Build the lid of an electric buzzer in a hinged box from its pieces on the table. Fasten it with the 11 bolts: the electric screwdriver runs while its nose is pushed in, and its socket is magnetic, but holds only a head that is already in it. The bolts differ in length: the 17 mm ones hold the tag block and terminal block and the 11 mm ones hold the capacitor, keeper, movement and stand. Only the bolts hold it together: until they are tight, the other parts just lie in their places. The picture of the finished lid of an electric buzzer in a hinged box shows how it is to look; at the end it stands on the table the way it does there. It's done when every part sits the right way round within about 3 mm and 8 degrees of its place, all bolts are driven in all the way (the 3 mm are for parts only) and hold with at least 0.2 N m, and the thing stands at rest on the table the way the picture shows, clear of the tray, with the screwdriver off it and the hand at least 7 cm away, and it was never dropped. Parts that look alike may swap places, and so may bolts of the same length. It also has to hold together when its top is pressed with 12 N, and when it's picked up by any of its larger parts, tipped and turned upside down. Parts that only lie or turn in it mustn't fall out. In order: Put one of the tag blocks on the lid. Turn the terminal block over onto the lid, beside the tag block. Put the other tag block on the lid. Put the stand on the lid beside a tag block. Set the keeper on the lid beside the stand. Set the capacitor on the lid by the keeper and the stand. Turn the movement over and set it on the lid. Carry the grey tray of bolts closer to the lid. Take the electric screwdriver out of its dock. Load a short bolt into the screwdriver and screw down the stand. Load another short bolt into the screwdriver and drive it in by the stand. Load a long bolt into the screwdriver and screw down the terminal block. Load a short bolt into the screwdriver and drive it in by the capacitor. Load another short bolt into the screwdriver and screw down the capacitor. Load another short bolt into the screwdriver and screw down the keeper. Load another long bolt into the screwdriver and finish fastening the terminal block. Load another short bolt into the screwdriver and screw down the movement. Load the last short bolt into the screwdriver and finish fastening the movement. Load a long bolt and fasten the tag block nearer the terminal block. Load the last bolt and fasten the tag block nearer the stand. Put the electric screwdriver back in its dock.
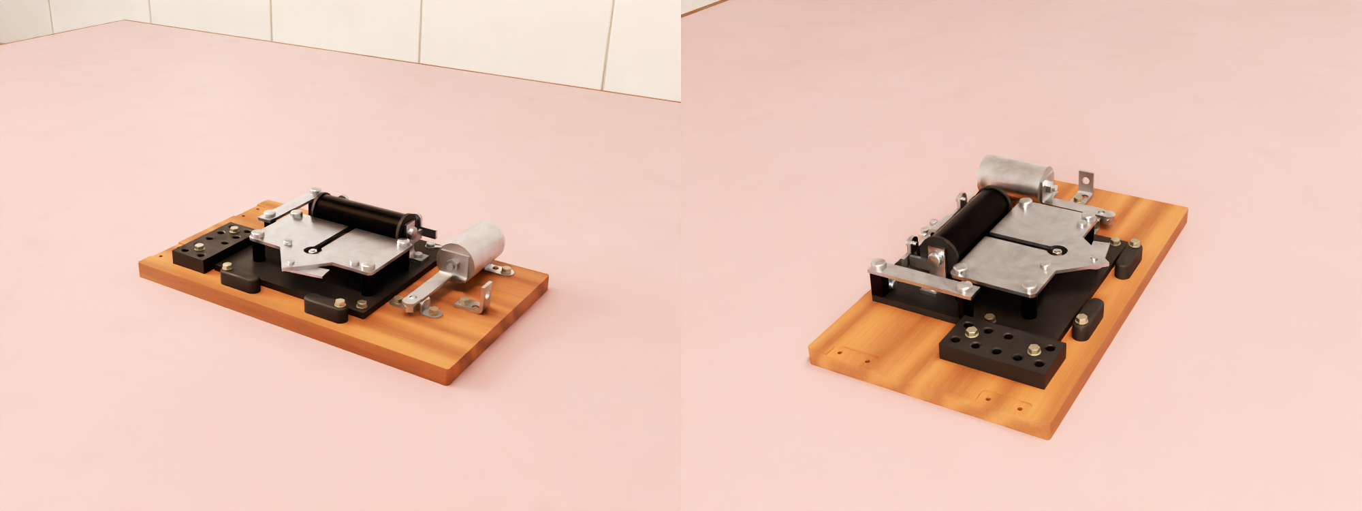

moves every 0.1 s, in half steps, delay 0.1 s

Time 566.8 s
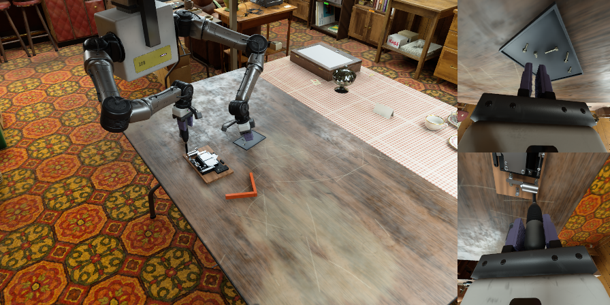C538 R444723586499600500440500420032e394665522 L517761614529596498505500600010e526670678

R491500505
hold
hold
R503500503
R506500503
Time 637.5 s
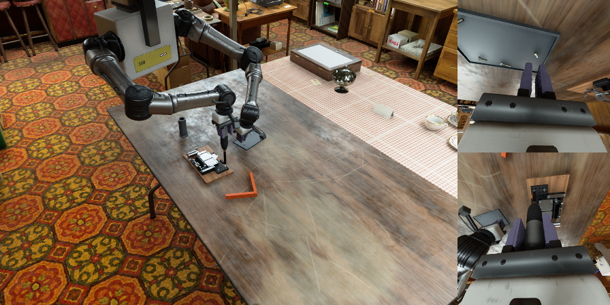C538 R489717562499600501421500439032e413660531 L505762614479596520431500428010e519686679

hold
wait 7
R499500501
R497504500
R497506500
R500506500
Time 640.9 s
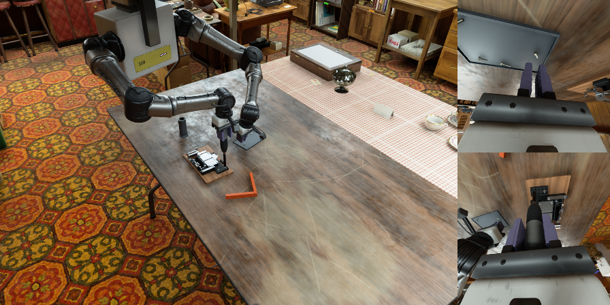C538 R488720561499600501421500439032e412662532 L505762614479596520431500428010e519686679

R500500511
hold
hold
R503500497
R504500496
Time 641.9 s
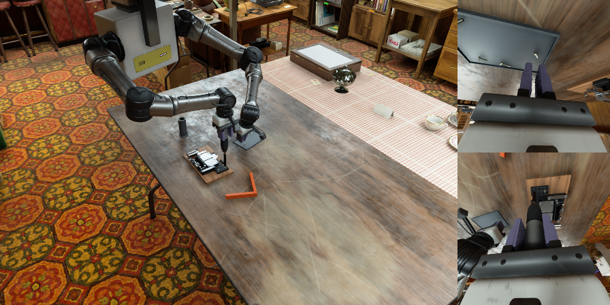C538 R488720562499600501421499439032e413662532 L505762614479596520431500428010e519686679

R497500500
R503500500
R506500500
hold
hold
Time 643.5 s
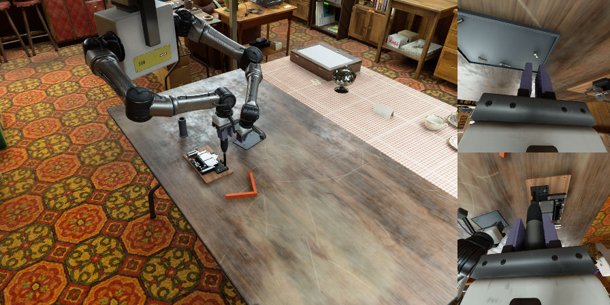C538 R489720562499600500421499439032e413662532 L505762614479596520431500428010e519686679

R496502498
R492502494
R493502493
hold
R500502503
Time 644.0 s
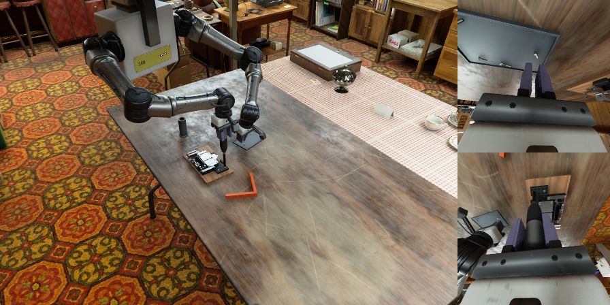C538 R488720561500600501421501439032e412662531 L505762614479596520431500428010e519686679

R498502507
R498502507
hold
R501502499
R506502495
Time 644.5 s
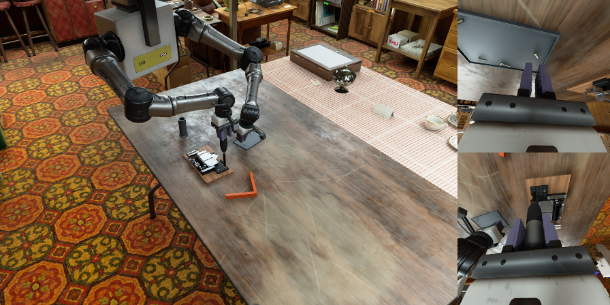C538 R488720562500600500421500439032e412662532 L505762614479596520431500428010e519686679

R506502495
hold
R500502500
R497502503
hold
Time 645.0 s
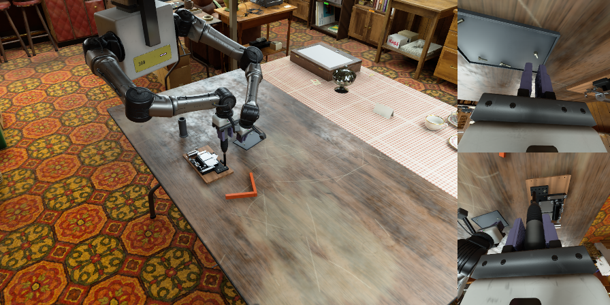C538 R489720562499600501421500439032e413662532 L505762614479596520431500428010e519686679

hold
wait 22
R499504501
R499512501
R500518500
hold
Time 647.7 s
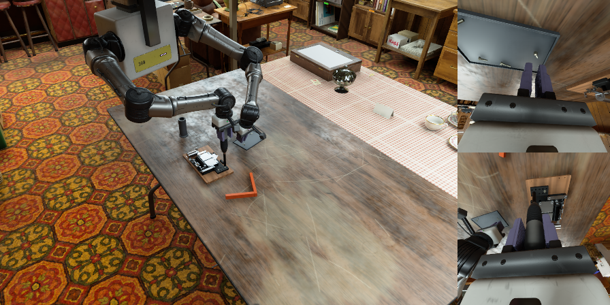C538 R488721562499600501421500439032e413662532 L505762614479596520431500428010e519686679

hold
hold
hold
R499512501
L499504501
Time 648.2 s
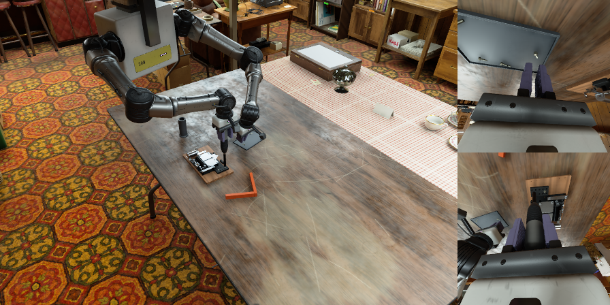C538 R489722562499600501421500439032e413663532 L505762614479596520431500428010e519686679

R499512501 L499514501
L499524501
L500522500
R499512501 L500516500
L500510500
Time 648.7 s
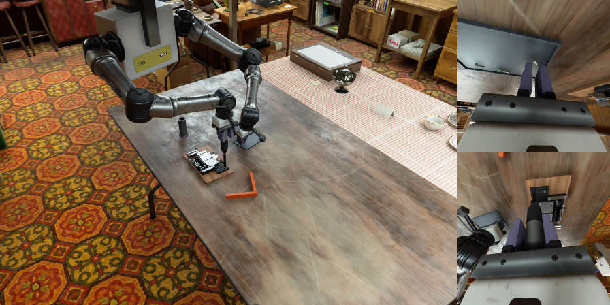C538 R489722562499600501421500439032e413663532 L505766614479596520431500428010e518688678

L499506501
R499512501 L499504501500500500490
hold
hold
R497512500
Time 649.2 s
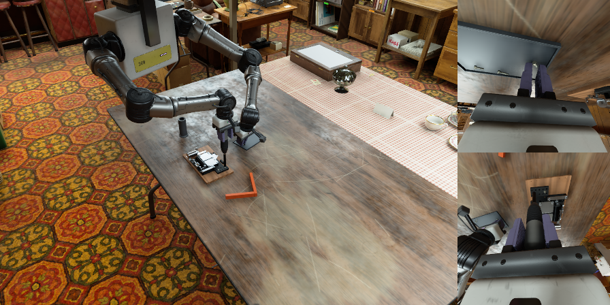C538 R489722562499600501421499439032e413663532 L506766614479596520431500428010e518688678

hold
hold
R497512503
hold
hold
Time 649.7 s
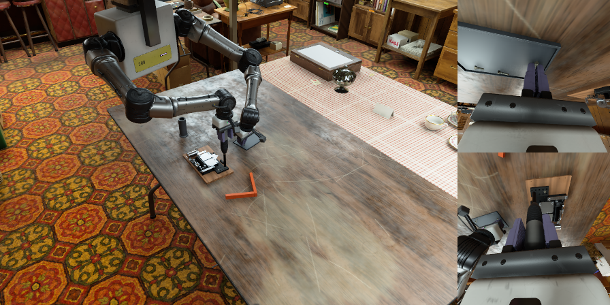C538 R489722562499600501421500439032e413663532 L506766613479596520431500428002e518688678

hold
hold
hold
R499512501 L497502503
L497484503
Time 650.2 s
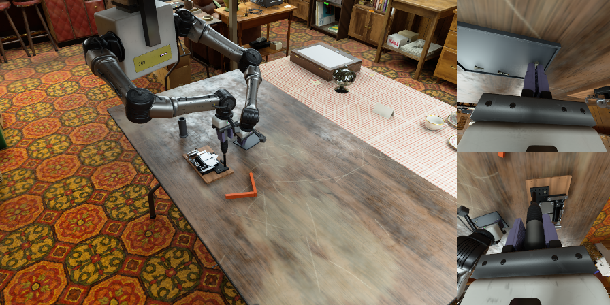C538 R489722562499600501421500439032e413663532 L506766613479596520431500428002e518688678

L499460501500500500500
L497444497492500488500
L492446494482502473500
L486464491476502460500
L485482490472502452500
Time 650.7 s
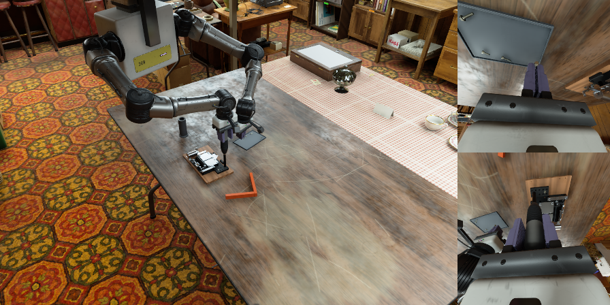C538 R489723562499600501421499439032e413663532 L504755613492599512430503428002e521683682

L483494491469504449500
R499512501 L483494491468504448500
L483492488468504448500
L482490487468504448500
L483490488468504448500
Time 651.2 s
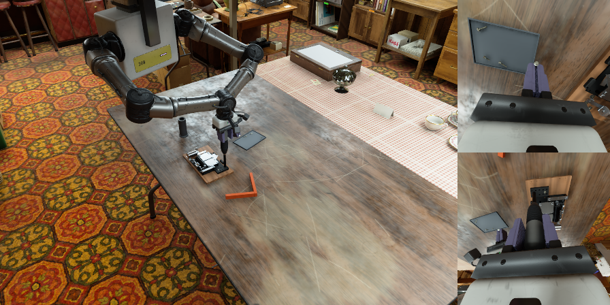C538 R489723562499600501421499439032e413663532 L500753610537592484432515428002e521685685

L483490491468504448500
L480488491468504448500
L480486491469502449500
L483488491473502457500
L487490495480502467500
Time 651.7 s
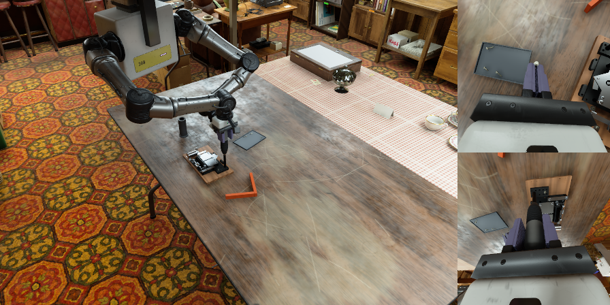C538 R489723562499600501421499439032e413663532 L496750607571558461439523424002e515694682

R499510501 L493494498488502481500
R499512501
hold
hold
hold
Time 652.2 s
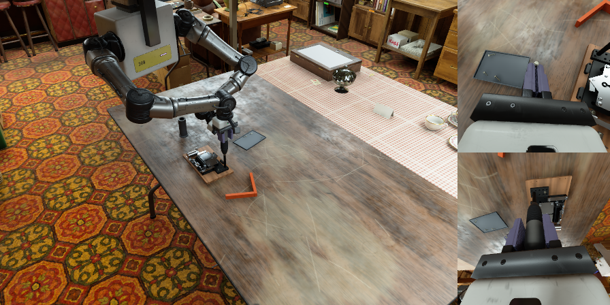C538 R489723562499600501421499438032e413663533 L495749606577547456441524423002e513697680

hold
hold
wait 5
Re494520503
hold
hold
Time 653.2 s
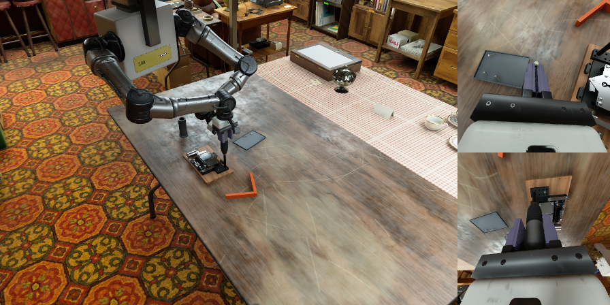C538 R489723562499600501421499439032e413664533 L495749606577547456441524423002e513697680

hold
hold
R499506501499496499500
R499500501500492497500
R499490501501492499500
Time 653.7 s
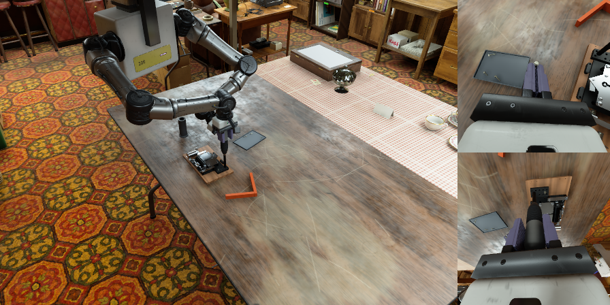C538 R488723562499600500422499437032e413665533 L495749606577547456441524423002e513697680

R499480501
R500482503
hold
hold
hold
